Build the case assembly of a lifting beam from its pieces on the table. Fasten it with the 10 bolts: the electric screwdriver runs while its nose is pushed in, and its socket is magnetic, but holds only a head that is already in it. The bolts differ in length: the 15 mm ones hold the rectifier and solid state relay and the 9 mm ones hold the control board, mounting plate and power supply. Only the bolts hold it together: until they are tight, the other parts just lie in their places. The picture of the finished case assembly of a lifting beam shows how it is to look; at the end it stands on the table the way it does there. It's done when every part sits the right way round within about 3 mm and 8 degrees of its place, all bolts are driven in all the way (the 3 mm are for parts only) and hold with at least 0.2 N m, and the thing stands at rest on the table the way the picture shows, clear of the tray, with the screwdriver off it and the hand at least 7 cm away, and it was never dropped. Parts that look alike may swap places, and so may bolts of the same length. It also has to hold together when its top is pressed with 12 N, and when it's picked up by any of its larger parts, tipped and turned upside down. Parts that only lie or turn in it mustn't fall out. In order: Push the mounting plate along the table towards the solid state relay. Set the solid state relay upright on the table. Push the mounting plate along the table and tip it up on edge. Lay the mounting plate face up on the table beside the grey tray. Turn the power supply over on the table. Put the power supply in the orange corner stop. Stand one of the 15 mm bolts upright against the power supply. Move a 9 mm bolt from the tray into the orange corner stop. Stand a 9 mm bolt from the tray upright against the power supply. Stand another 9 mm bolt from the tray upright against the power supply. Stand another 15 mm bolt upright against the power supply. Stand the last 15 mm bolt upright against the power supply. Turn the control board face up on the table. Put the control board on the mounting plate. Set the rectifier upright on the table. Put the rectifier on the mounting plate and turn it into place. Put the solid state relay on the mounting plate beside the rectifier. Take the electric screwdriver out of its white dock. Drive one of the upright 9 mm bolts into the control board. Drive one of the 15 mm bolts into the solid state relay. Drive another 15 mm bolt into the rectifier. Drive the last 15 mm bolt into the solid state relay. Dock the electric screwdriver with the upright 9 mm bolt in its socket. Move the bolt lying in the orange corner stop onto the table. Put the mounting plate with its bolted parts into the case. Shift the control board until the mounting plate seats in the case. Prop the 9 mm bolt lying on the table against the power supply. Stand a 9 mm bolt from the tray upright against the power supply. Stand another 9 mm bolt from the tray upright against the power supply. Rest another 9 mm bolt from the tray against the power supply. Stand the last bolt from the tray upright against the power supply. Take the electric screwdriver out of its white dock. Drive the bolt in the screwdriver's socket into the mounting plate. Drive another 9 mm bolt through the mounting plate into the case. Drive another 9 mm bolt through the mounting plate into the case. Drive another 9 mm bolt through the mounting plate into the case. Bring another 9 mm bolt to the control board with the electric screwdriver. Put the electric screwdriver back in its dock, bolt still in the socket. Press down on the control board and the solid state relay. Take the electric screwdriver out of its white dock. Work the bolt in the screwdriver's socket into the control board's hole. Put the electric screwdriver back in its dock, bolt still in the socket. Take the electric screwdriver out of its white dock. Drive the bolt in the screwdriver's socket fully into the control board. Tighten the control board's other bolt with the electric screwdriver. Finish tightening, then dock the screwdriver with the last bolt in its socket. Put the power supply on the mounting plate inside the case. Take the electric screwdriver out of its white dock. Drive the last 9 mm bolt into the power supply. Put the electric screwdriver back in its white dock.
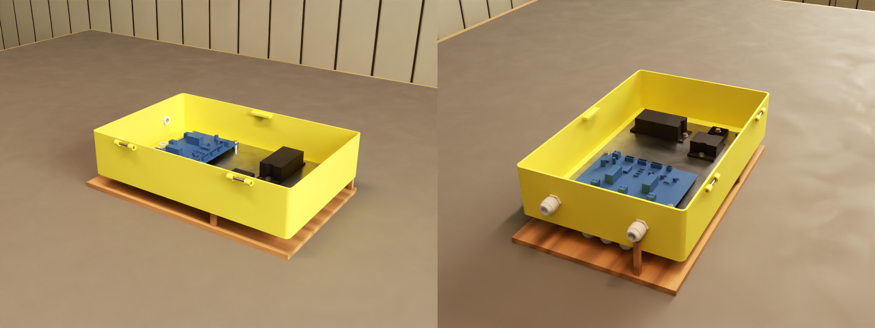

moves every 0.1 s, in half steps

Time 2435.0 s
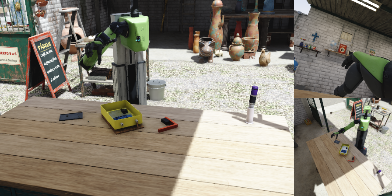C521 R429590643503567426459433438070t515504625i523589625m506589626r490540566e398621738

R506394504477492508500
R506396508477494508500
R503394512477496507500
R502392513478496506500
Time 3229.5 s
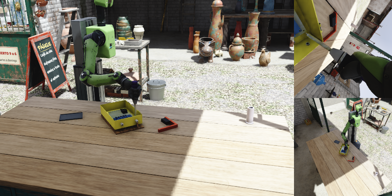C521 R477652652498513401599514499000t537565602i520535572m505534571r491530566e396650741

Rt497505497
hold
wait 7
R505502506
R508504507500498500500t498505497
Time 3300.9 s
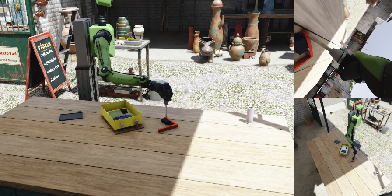C521 R529662669529513405594514530000t536563603i520535571m505534571r491530566e429643740

R499494498501502502500
R502488486501506502500
R507482459500514500500
R509482440500518500500
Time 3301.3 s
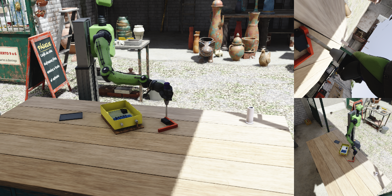C521 R530660665524512404596514525000t536562603i520535571m505534571r491530566e432643741

R513490434500518500500
R512498450503514501500
R509498476
hold
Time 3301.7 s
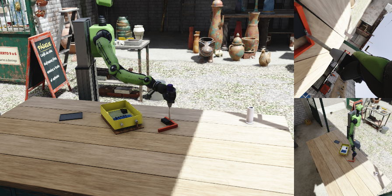C521 R532659654514513402598514515000t536563603i520535571m505534571r491530566e446639744

R497498504
hold
hold
hold
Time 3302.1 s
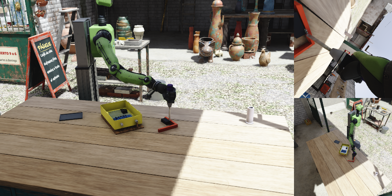C521 R532659654514512402598514515000t536563603i520535571m505534571r491530566e446639744

hold
hold
R500498504
hold
hold
hold
hold
hold
hold
hold
hold
Ri501512486
hold
hold
hold
hold
hold
Ri502511486
hold
hold
hold
hold
hold
Ri502511486
hold
hold
hold
hold
hold
Ri503511486
hold
hold
hold
hold
hold
hold
hold
Ri502511486
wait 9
Ri501512486
hold
hold
hold
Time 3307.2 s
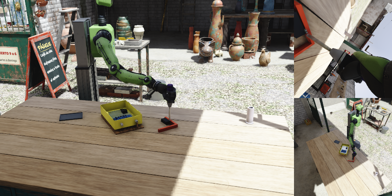C521 R532659654514512402598514515000t535563603i519535571m505534571r491530566e446639744

hold
hold
hold
Ri502512486
hold
hold
hold
hold
hold
Ri503511486
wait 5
R502500508499496498500
R504502514498492496500
R502504513500492496500
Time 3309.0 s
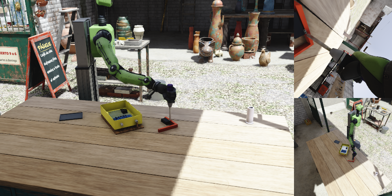C521 R532659655517511402598512518000t536562603i520535571m505534571r491530566e445640744

R500504509501496497500i502512486
hold
R500500504
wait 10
Ri501512486
hold
hold
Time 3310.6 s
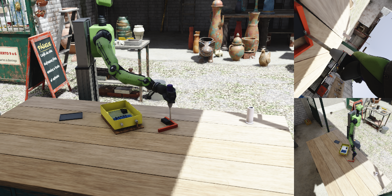C521 R532660655518510402597512519000t535563603i519535571m505534571r491530566e445640744

hold
R497500504
hold
Ri502512486
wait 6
Ri503511486
hold
hold
hold
hold
R500500504
R500502504
R500502504
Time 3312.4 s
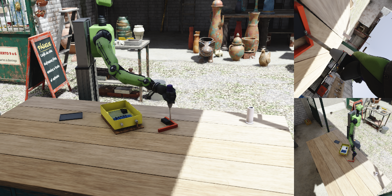C521 R532660655518510402597512519000t536562603i520535571m505534571r491530566e445640744

R499500503
R500502500i502512486
R502502499
R500504500
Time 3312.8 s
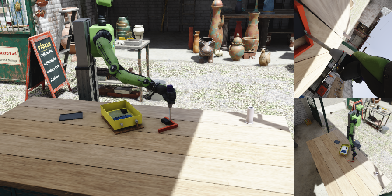C521 R532660655518510402598511519000t536562603i520535571m505534571r491530566e446640744

R500504500
R499506498
R501508497
R501508497501500502500
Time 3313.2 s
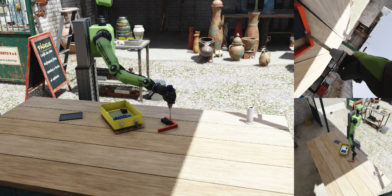C521 R532661655518511402598511519000t536562603i520535571m505534571r491530566e446640745

hold
hold
hold
R500504496
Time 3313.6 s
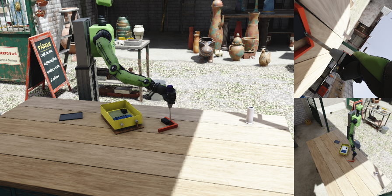C521 R532661655517511402598512519000t536562603i520535571m505534571r491530566e446640745

R499502498
R499500498500498500500
R501498497
R501496497
